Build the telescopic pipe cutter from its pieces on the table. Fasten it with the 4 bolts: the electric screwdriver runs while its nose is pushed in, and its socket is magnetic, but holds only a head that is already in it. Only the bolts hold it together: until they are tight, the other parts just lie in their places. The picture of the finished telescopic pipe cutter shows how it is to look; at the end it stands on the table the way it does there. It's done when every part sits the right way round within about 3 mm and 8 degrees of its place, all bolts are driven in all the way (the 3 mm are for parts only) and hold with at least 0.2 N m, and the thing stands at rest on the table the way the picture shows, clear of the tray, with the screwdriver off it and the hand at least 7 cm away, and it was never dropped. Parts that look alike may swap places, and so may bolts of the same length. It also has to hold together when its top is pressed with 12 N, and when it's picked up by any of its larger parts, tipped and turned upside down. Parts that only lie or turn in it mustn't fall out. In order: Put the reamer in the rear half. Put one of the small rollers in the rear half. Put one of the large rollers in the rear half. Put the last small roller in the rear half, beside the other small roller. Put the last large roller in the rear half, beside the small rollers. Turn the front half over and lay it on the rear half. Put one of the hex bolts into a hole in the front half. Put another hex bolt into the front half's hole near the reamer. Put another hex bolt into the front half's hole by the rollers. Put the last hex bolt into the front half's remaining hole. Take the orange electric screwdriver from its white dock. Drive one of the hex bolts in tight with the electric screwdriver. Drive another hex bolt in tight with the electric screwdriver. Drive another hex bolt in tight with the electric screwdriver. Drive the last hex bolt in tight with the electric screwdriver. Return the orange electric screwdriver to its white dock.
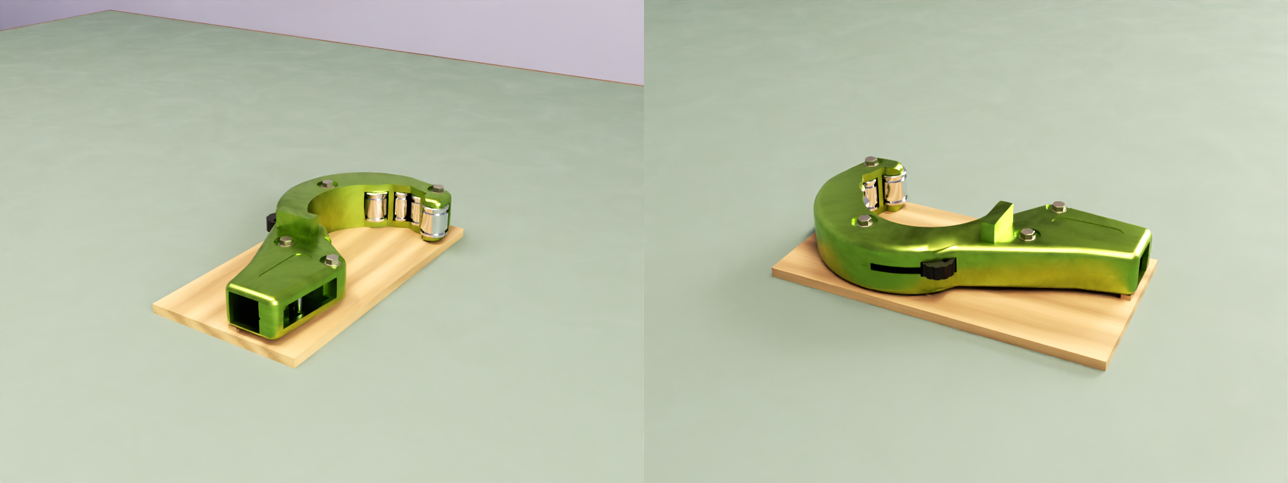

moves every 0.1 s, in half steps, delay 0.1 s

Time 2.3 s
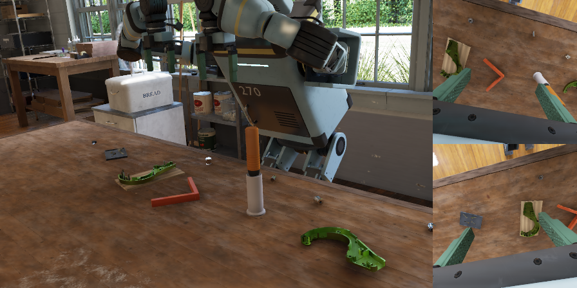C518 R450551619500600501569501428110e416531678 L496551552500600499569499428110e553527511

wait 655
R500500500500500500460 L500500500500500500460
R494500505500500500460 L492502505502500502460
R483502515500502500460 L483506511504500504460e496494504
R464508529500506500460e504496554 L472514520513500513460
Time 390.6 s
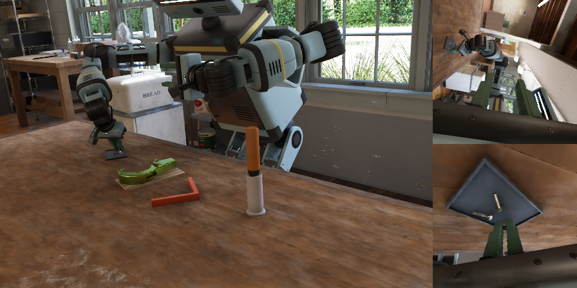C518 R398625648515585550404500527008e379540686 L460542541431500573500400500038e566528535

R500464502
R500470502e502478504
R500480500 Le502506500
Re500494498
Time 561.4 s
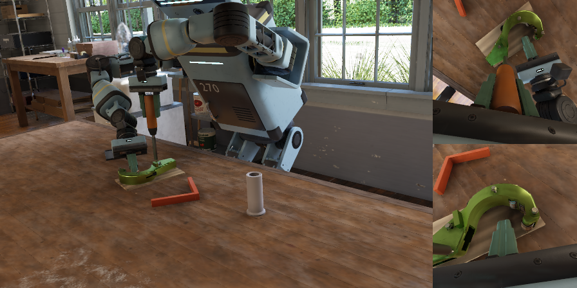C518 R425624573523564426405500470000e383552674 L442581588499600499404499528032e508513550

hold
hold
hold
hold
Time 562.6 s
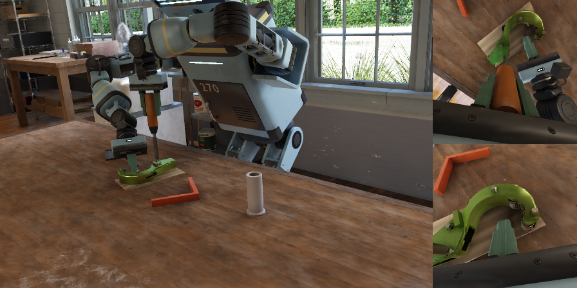C518 R425624573523564426405500470000e383552674 L443580588500600499404500528032e508513550

L498492498
hold
hold
hold
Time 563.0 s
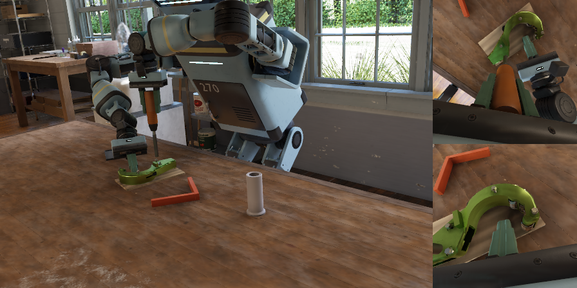C518 R425624573523564426405500470000e383552674 L443578588500600499404500528032e508512550

hold
hold
hold
hold
L500498500
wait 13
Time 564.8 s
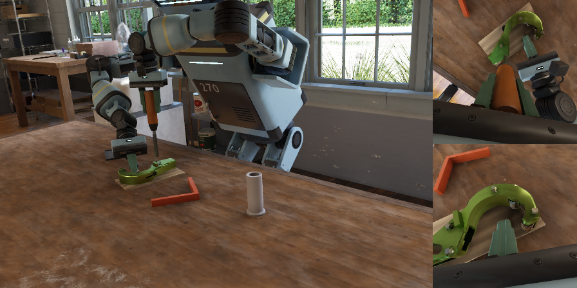C518 R425624573523564426405500470000e383552674 L443578588500600499404500528032e508512550

hold
hold
hold
hold
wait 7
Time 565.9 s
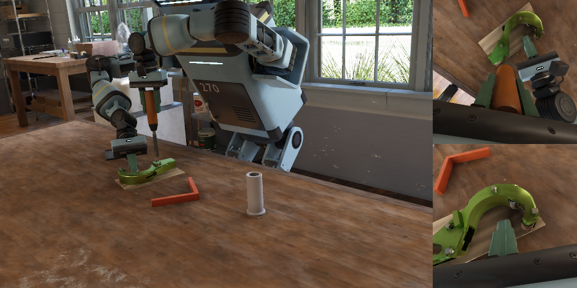C518 R425624573523564426405500470000e383552674 L443578588500600499404500528032e508512550

hold
hold
hold
hold
hold
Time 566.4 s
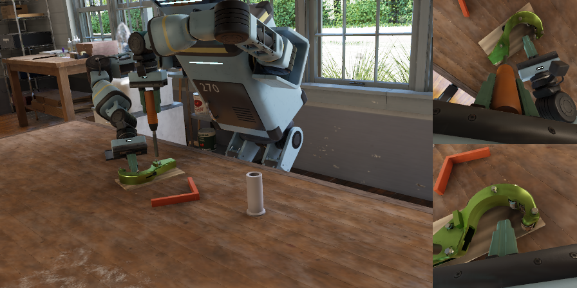C518 R425624573523564426405500470000e383552674 L443578588500600499404500528032e508512550

hold
hold
hold
hold
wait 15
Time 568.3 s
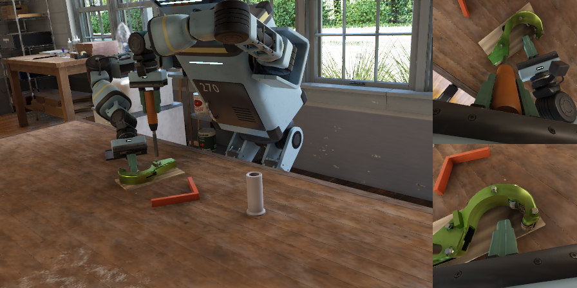C518 R425624573523564426405500470000e383552674 L443578588500600499404500528032e508512550

hold
hold
hold
hold
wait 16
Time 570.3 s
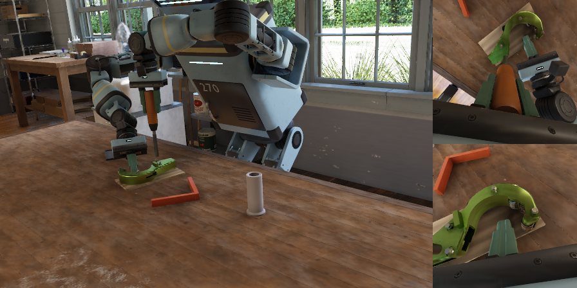C518 R425624573523564426405500470000e383552674 L443578588500600499404500528032e508512550

hold
hold
hold
hold
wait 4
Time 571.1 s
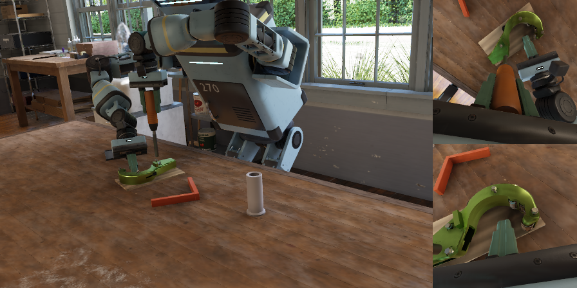C518 R425624573523564426405500470000e383552674 L443578588500600499404500528032e508512550

hold
hold
hold
hold
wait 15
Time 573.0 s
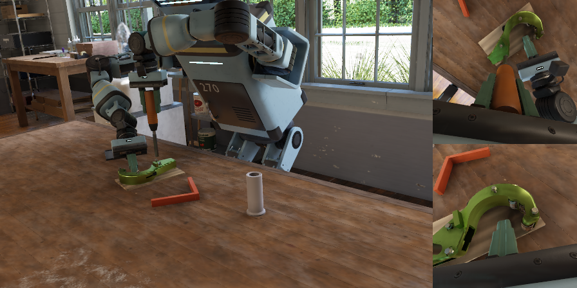C518 R425624573523564426405500470000e383552674 L443578588500600499404500528032e508512550

hold
hold
hold
hold
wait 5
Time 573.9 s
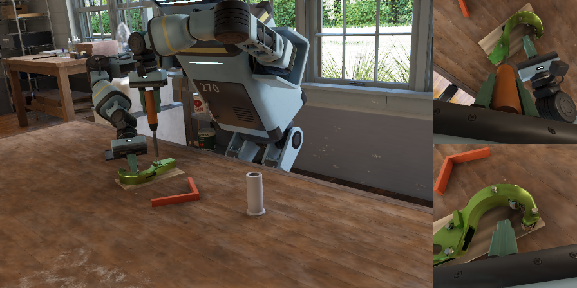C518 R425624573523564426405500470000e383552674 L443578588500600499404500528032e508512550

hold
hold
hold
hold
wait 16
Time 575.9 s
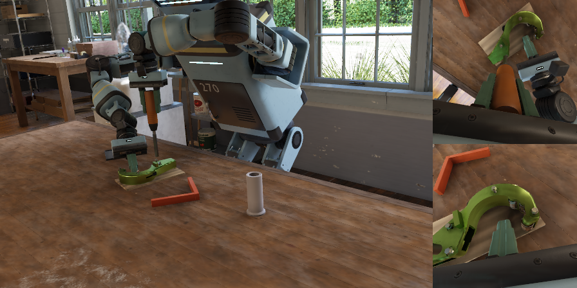C518 R425624573523564426405500470000e383552674 L443578588500600499404500528032e508512550

hold
hold
hold
hold
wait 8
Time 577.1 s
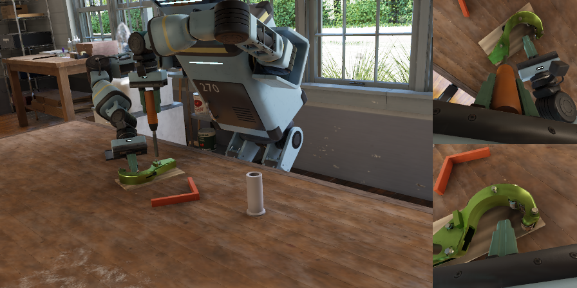C518 R425624573523564426405500470000e383552674 L443578588500600499404500528032e508512550

hold
hold
hold
hold
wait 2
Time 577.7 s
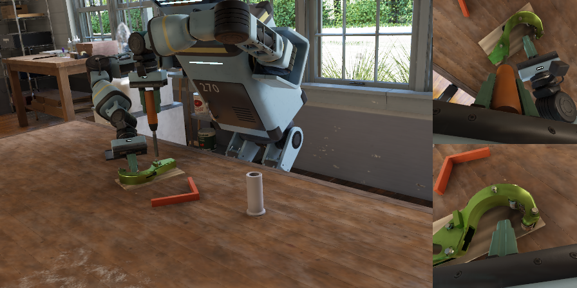C518 R425624573523564426405500470000e383552674 L443578588500600499404500528032e508512550

hold
hold
hold
hold
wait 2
